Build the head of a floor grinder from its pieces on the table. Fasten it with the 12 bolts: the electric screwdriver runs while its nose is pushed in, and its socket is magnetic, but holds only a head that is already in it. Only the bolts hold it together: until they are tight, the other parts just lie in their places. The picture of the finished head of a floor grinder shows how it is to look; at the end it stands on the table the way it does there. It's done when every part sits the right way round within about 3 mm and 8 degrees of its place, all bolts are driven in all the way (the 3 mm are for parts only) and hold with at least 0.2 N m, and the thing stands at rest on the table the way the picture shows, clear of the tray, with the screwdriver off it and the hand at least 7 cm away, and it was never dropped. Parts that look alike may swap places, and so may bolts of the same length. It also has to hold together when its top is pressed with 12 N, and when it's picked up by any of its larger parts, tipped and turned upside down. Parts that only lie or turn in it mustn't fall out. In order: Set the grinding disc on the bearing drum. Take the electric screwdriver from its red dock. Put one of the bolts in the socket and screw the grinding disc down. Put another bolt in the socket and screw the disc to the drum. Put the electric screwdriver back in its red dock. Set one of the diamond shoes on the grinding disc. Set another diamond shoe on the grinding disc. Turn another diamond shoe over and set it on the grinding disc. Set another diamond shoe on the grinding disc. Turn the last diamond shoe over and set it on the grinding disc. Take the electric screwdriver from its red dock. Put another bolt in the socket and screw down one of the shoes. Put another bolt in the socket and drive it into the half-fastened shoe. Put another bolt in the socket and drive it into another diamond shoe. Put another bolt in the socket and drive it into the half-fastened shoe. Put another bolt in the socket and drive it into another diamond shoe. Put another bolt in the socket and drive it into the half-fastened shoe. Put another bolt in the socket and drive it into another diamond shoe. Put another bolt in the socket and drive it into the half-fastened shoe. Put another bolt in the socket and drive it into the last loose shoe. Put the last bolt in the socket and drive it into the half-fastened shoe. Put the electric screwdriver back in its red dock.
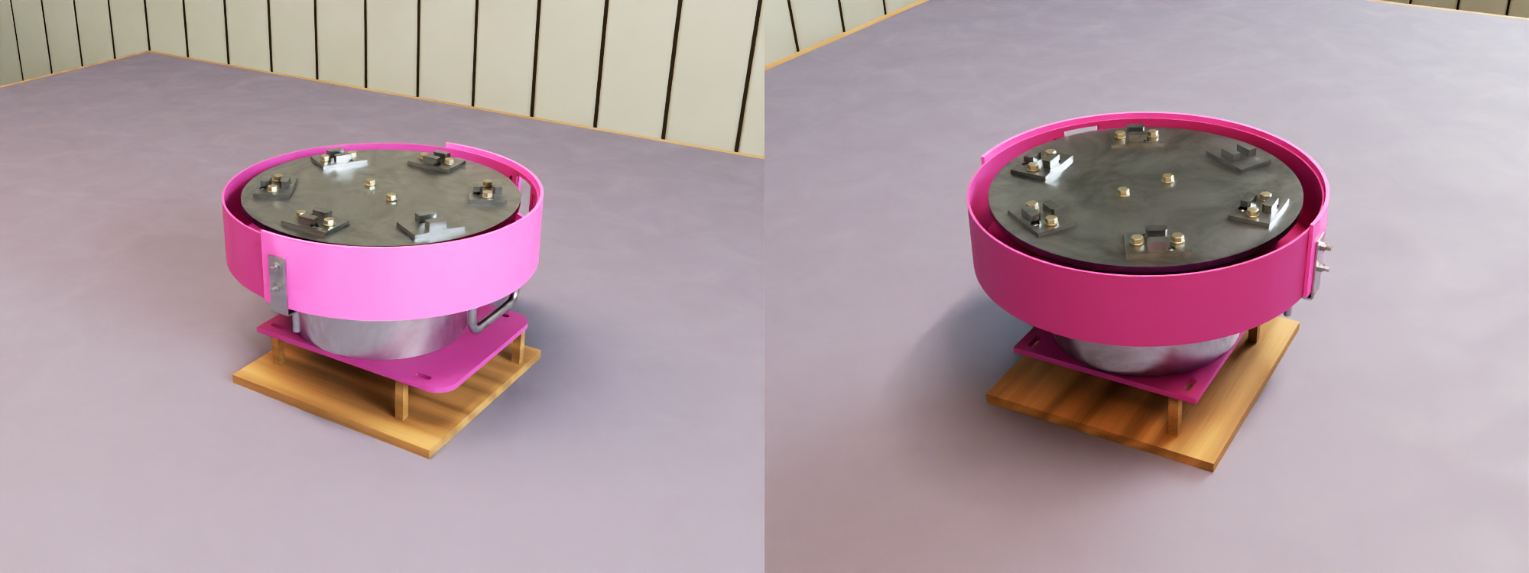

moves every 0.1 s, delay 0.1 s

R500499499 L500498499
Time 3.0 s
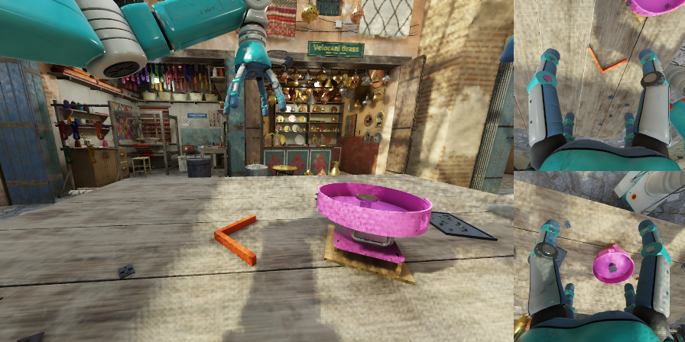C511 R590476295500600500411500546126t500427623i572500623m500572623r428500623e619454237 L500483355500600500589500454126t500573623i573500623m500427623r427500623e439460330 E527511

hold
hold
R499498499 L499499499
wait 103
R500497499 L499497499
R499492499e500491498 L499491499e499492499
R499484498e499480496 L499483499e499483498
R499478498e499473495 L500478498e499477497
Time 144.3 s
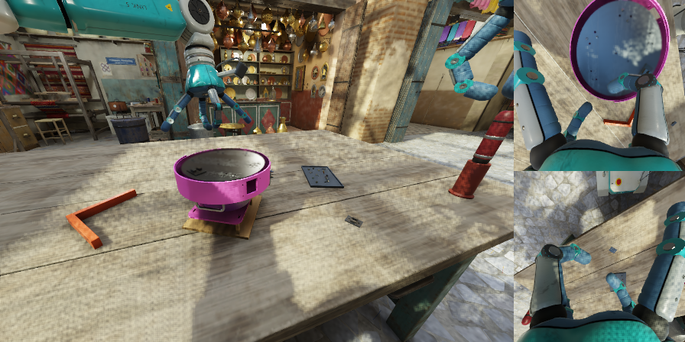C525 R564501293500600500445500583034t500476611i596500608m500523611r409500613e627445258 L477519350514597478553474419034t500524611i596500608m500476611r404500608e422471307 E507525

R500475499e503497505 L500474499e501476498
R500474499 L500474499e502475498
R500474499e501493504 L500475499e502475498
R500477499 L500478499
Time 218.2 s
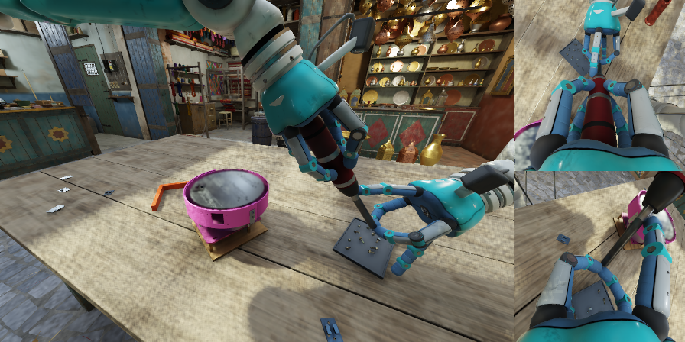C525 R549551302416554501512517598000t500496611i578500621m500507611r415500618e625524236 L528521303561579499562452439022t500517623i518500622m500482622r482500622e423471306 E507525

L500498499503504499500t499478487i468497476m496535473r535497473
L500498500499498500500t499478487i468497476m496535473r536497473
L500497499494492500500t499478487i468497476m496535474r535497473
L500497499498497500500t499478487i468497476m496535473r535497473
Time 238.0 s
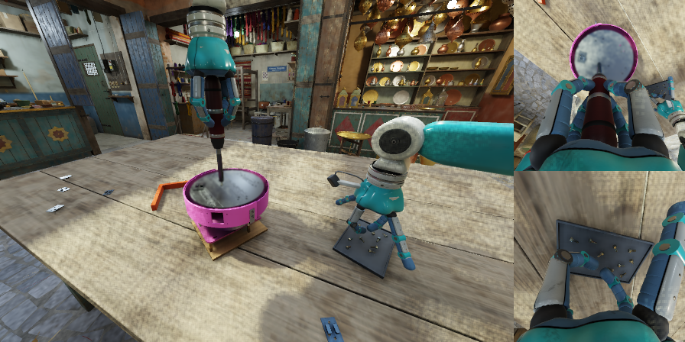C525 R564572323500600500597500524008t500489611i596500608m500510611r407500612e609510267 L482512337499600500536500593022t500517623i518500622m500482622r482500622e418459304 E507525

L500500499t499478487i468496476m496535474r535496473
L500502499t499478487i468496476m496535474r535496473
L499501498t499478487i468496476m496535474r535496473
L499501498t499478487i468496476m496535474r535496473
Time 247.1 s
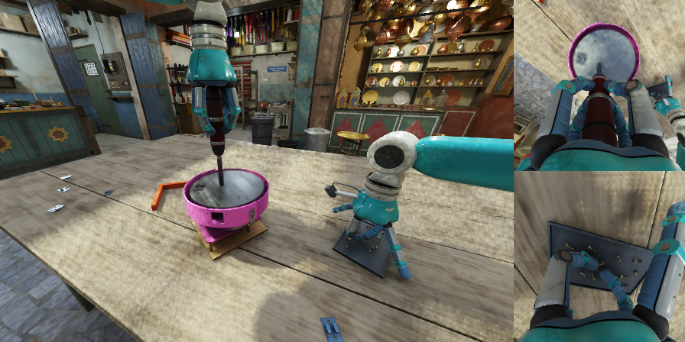C525 R564578323500600500596500528008t500489611i596500608m500510611r407500612e607513267 L482516337499600500536500593022t500517623i518500622m500482622r482500622e418461305 E507525

R500503499 Lt499478487i468495476m496535475r535495474
R500502499 Lt499478487i468495476m496535475r535495474
R500498500 Lt499478486i468495476m496535474r535495474
R500498500 Lt499478486i468495476m496535474r535495474
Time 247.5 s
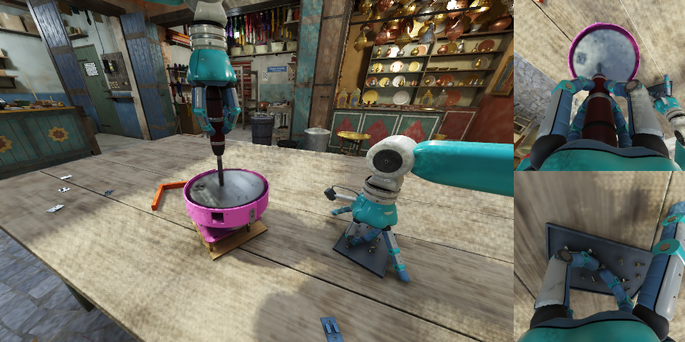C525 R563580323500600501596500529007t500490611i596500608m500510611r407500612e607514266 L482516337499600500536500593022t500517623i518500622m500482622r482500622e418461305 E507525

L500503499t499478487i468495476m496535475r535495474
Lt499478487i468495476m496534475r535495474
Lt499478487i468495476m496535475r535496474
L499503499i468495476m496535474r535496473
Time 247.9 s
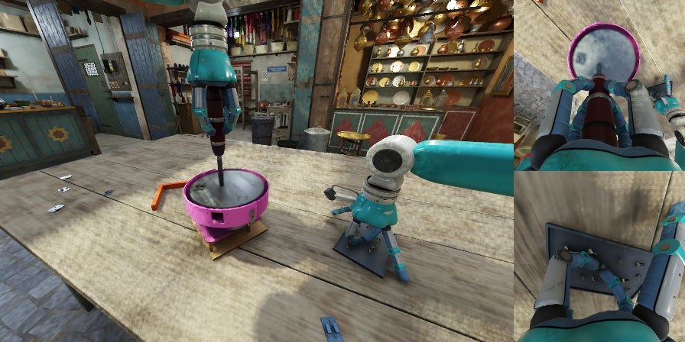C525 R563580323500600500596500529007t500490611i596500608m500510611r407500612e607514266 L482516337499600500536500593022t500517623i518500622m500482622r482500622e418461305 E507525

Li468495476m496535474r535496473
R500500500 Lt499478487i467495477m496533477r534495475
R500502500 Lt499478486i467495476m496534476r535495474
R501503499t500505500m500495500 Lt499478487i467495476m496534475r535495474
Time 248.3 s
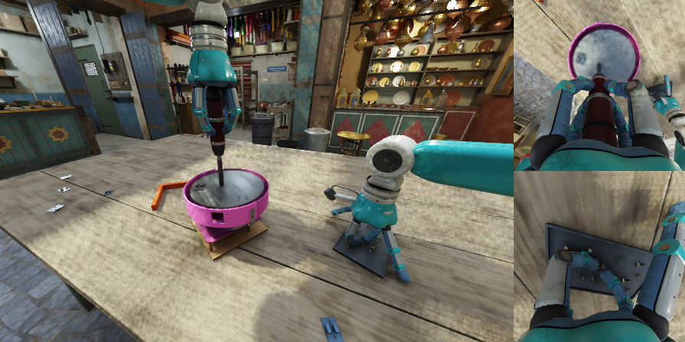C525 R563580323500600500596500529007t500490611i596500608m500510611r407500612e606514267 L482516337499600500536500593023t500518623i518500622m500482622r482500622e418461305 E507525

R501503499t500504501 L500504499t499478486i467495476m496535474r535495473
Rt500504501 Lt499478487i467495476m496535475r535495474
Lt499478487i467495476m496534475r535495474
Rt500501499i499500501m500498498r497500497 Lt499478487i467495477m496534476r535495474
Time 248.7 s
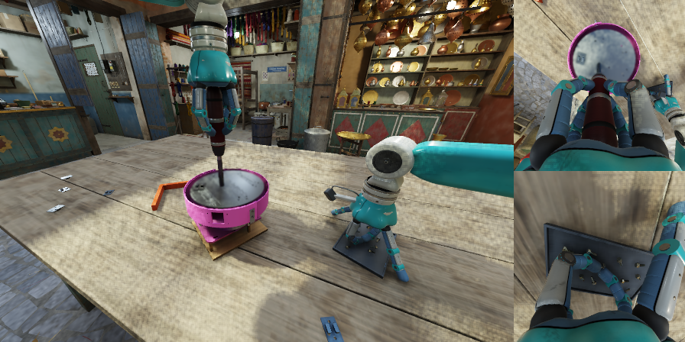C525 R563580324500600501596500529000t500494610i596500608m500506610r407500612e607514267 L482517337499600500536500593023t500518623i518500622m500482622r482500622e418461305 E507525

Rt500501498i496500503m500496497r499500499 Lt499478487i467495476m496534475r535495474
R501501499t500502498i495500504m500495497 Lt499478487i467495476m496535475r535495474
R500496499i495500504r501500500 Lt499478487i467495476m496534475r535495474
R500490499t500503499i495500504r501500501 Lt499478487i467495476m496534475r535495474
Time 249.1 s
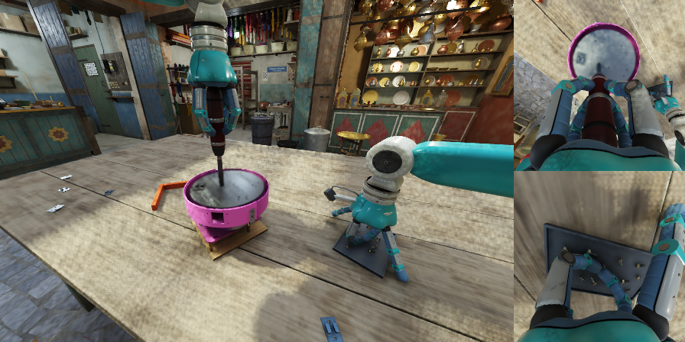C525 R564580324500600501596500529000t500494609i593500611m500506609r408500612e606514266 L482516337499600500536500593023t500518623i518500622m500482622r482500622e418461305 E507525

R500484500t500504498i495500504m500494497r501500501 Lt499478487i467495476m496534476r535495474
R500484499t500505497i494500504m500493495 Lt499478487i467495476m496534475r535495474
R500491499i495500504m500492494r501500501 Lt499478487i467495476m497534475r535495474
Rt500506496i495500503m500491493r502500501 Lt499478487i467495476m497534475r535495474
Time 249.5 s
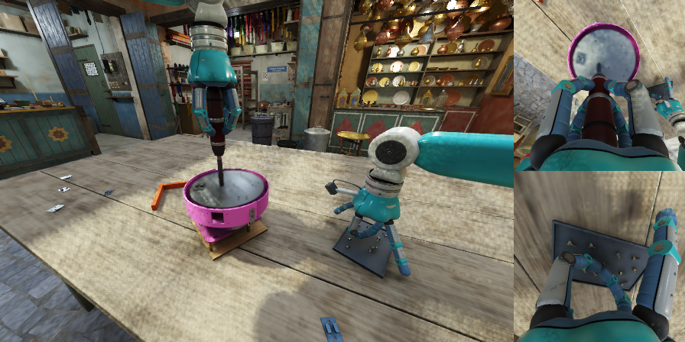C525 R564575323500600501596500529000t500494610i588500615m500505610r410500614e608512267 L482516337499600500536500593023t500518623i518500622m500482622r482500622e418461305 E507525

Ri496500503r503500502 Lt499478487i467495476m497534475r535495474
Rt500507495i498500501m500490492 Lt499478487i467495476m497534475r535495474
R500498500i498500501m500489492r505500503 Lt499478487i467495476m497534475r535495474
Rr505500503 Lt499478487i467495476m497534475r535495474
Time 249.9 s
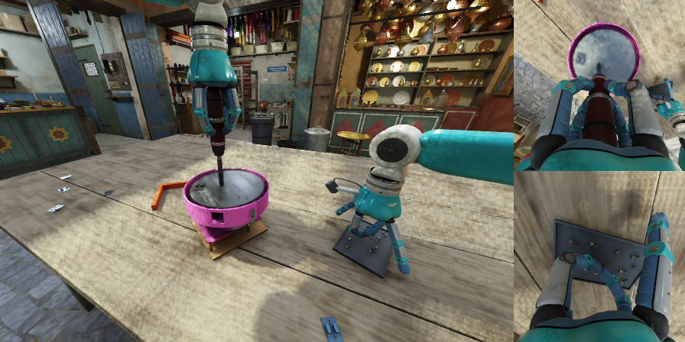C525 R564575323500600500596500529000t500495610i583500618m500505610r413500616e608512267 L482516337499600500536500593023t500518623i518500622m500482622r482500622e418461305 E507525

Ri498500501r505500503 Lt499478487i467495476m497534475r535495474
Ri497500501m500489491r505500503 Lt499478487i467495476m497534475r535495474
Ri497500502r504500502 Lt499478487i467495476m497534475r535495474
Ri497500502 Lt499478487i467495476m497534475r535495474
Ri497500501r502500501 Lt499478487i467495476m497534475r535495474
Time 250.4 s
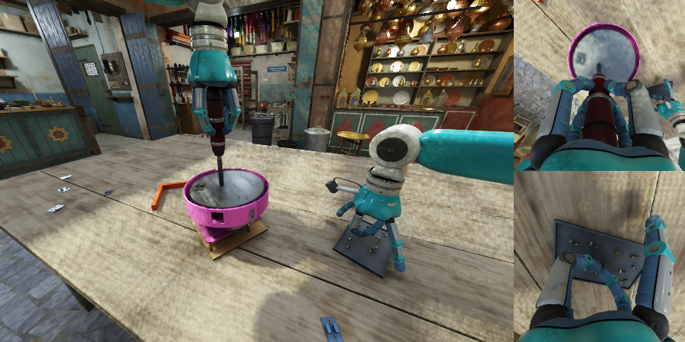C525 R564575323500600500596500529000t500495611i579500621m500505611r421500620e608512267 L482516337499600500536500593023t500518623i518500622m500482622r482500622e418461305 E507525

Ri499500500r502500501 Lt499478487i467495476m497534475r535495474
Rr503500501 Lt499478487i467495476m497534475r535495474
Ri498500500r502500501 Lt499478487i467495476m497534475r535495474
Rr502500501 Lt499478487i467495476m497534475r535495474
Ri498500501 Lt499478487i467495476m497534475r535495474
Lt499478487i467495476m497534475r535495474
Rr501500500 Lt499478487i467495476m497534475r535495474
R499495499500497500500 L499502499t499478487i467495476m497534475r535495474
R499490499500493500500 L499500499t499478487i467495476m497534475r535495474
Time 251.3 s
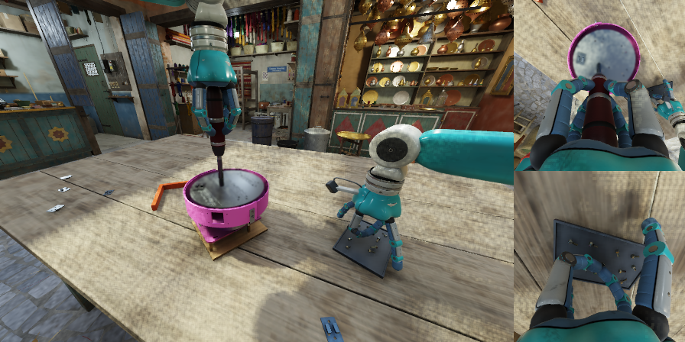C525 R564575323500600500596500529000t500495611i576500622m500505611r424500622e608512267 L482516337499600500536500593023t500518623i518500622m500482622r482500622e418461305 E507525

R498485497500483500500 L499495499t499478486i467495476m497534475r535495474
R496482494500472500500 L499489499t499478487i467495476m497535475r535495474
R494482491500461500500 L499480499t499478487i467495476m497535474r535495474
R493483489500453500500 L500467498500501499500t499478487i467495476m497535474r534495475
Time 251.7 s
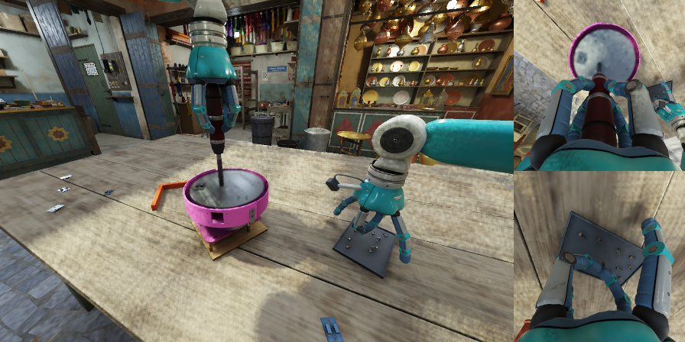C525 R562570322500600500585500552000t500495611i575500622m500505611r425500622e610509267 L482515337499600500536501593023t500518623i518500622m500482622r482500622e418460304 E507525

R492484487500454502500e508486502 L503466494500506498500t499478486i467495476m497535474r535495474
R493485489501461504500 L506470490501512495500t499478487i467495476m497535475r535495474
R494487490501473509500 L510480484501520492500t499478487i467495476m497535475r535495474
R495488489501485513500 L514489479502527490500t499478486i467495476m497535474r535495474
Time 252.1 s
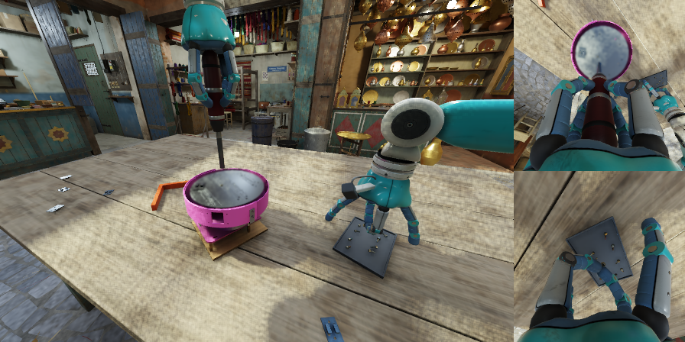C525 R559563317497600501535500594000t500495611i575500622m500505611r425500622e613503268 L484502335503600500545499590023t500518623i518500622m500482622r482500622e417454303 E507525

R496490489501493516500 L516495476504531488500t499478486i467495476m497535474r535495474
R496490490500498518500 L517497475506533487500t499478486i467495476m497535474r535495474
R495490490500500518500 L517498476507533487500t499478486i467495476m497535474r535495474
R495491490500500518500 L518498477508533486500t499478486i467495476m497535474r535495474
